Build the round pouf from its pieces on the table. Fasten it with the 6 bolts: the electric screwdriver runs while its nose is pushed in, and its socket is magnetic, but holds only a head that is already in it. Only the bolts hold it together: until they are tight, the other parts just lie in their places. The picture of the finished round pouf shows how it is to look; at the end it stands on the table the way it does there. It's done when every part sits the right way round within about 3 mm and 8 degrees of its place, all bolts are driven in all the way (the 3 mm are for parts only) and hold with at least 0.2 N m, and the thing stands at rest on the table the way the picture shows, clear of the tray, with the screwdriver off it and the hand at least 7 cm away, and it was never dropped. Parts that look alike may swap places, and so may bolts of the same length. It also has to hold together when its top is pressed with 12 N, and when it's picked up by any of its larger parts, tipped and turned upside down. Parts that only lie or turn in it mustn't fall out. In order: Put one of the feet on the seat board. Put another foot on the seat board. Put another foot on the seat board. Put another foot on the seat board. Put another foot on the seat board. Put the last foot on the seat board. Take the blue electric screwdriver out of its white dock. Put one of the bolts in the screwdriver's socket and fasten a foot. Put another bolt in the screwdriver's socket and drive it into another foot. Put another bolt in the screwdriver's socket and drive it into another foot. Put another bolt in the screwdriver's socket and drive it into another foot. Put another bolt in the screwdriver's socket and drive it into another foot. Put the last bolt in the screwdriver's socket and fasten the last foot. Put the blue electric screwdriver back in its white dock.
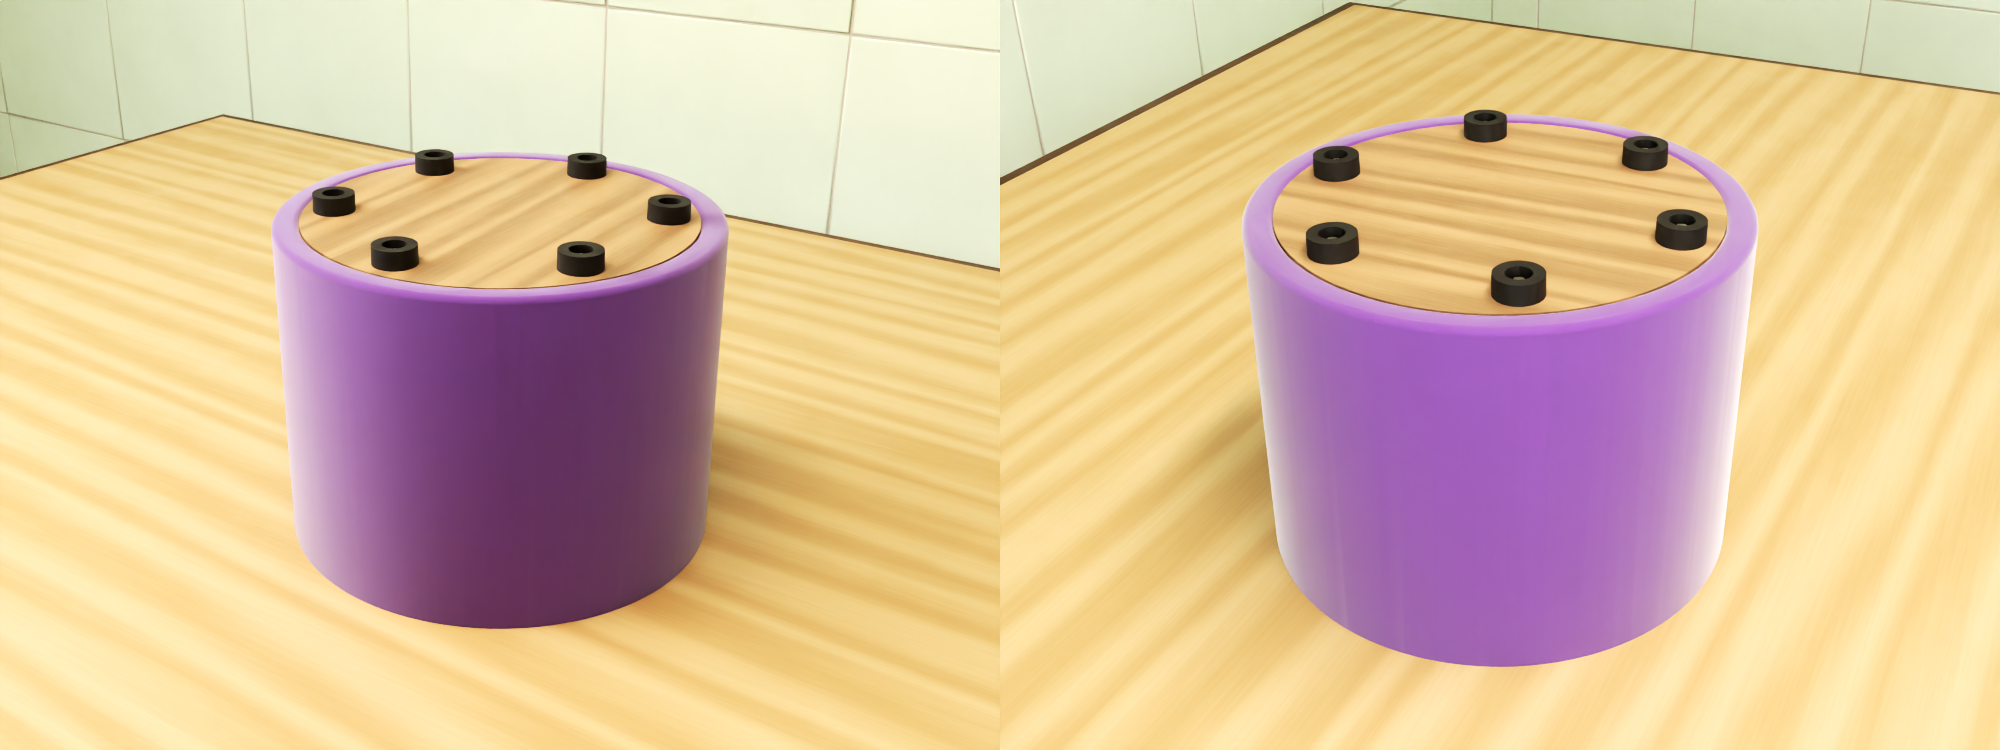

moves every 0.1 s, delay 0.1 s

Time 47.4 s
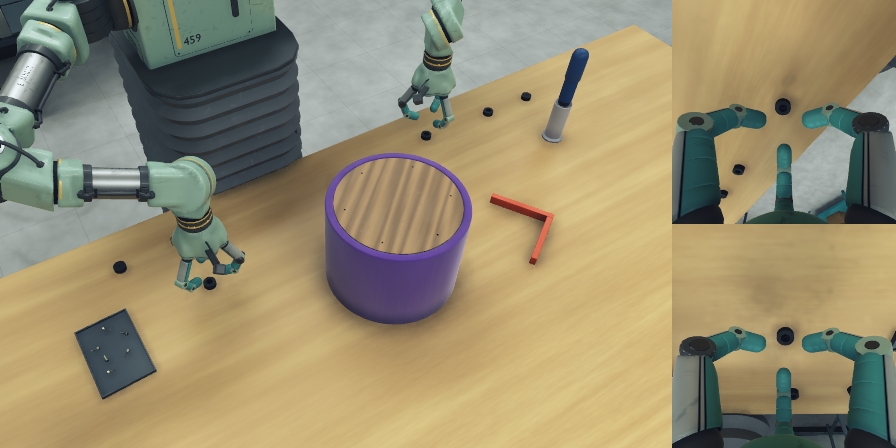C549 R442734421499600500400499499044t500470633i526515632m474515632e377652409 L555729527500600500400500498044t500530632i526485633m474485632e564646593

R498515500
R499510500
R499506500
hold
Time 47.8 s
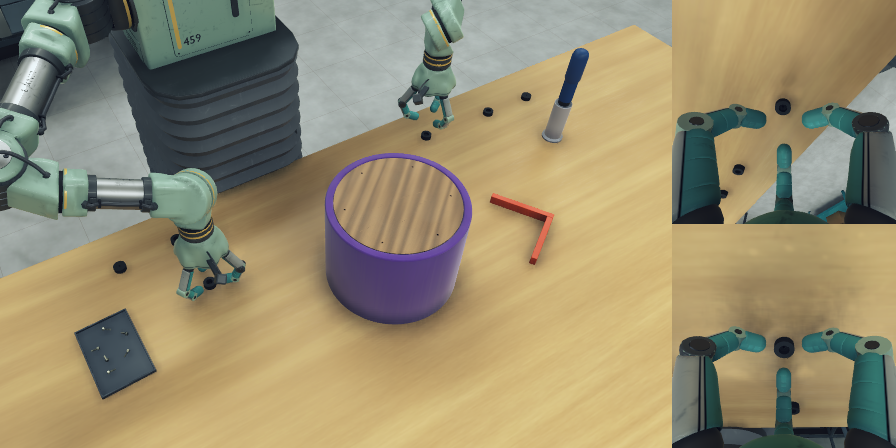C549 R442740420499600500400499499044t500470633i526515632m474515632e378656409 L555729527500600500400500498044t500530632i526485633m474485632e564646593

hold
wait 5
R499500501
R499501500
R498502501
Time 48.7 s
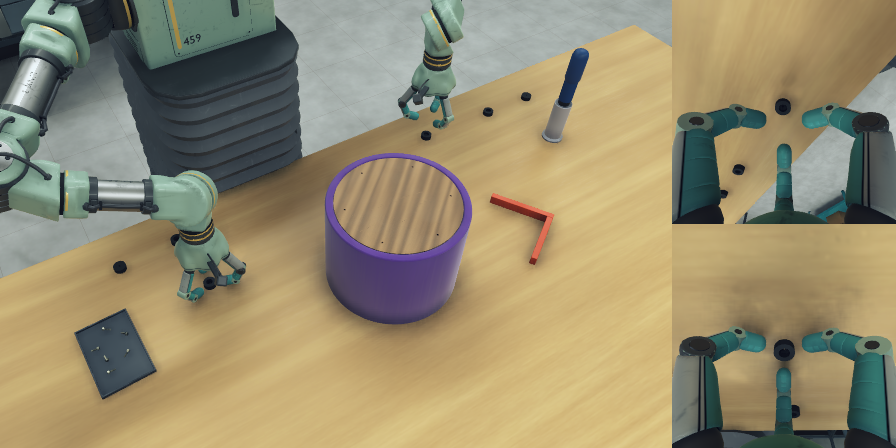C549 R442741420499600500400499499044t500470633i526515632m474515632e378657409 L555729527500600500400500498044t500530632i526485633m474485632e564646593

R498502500
R498503501
R498503500
R499503500
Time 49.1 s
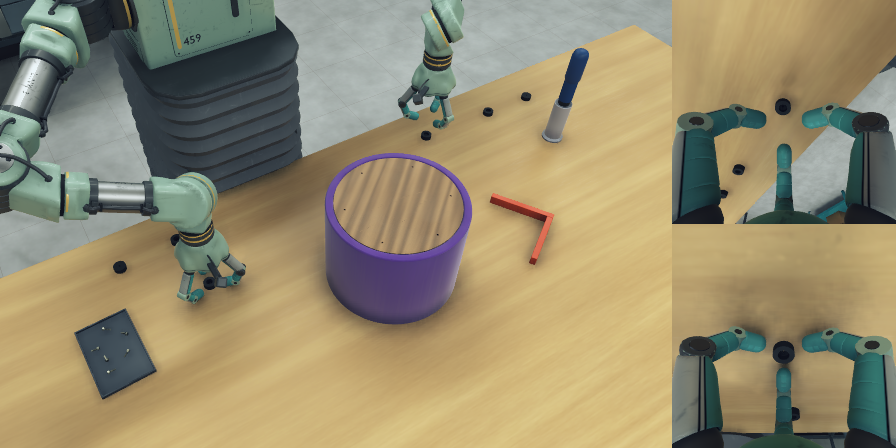C549 R442742420499600500400499499044t500470633i526515632m474515632e378657409 L555729527500600500400500498044t500530632i526485633m474485632e564646593

R499502500
R499499500
hold
hold
hold
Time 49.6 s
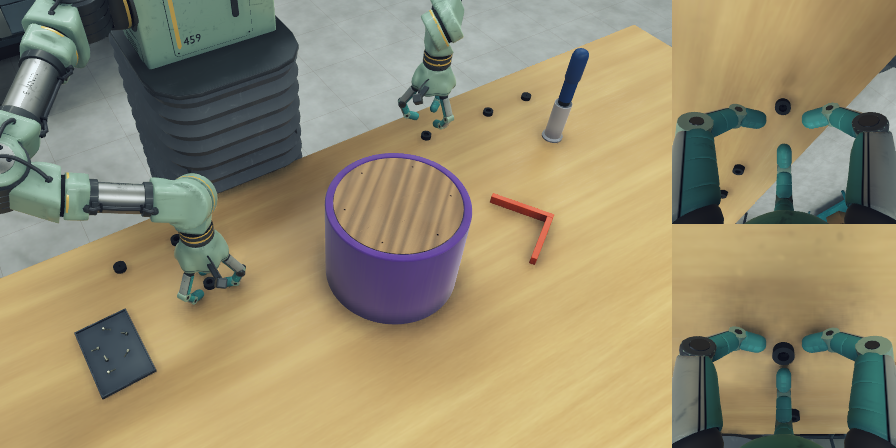C549 R442743420499600500400499499044t500470632i526515632m474515632e378658410 L555729527500600500400500498044t500530632i526485633m474485632e564646593

hold
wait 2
R499499500t500509500i493496500m507496500
Rt500513500i490494500m510494500
Rt500512500i490494500m510494500
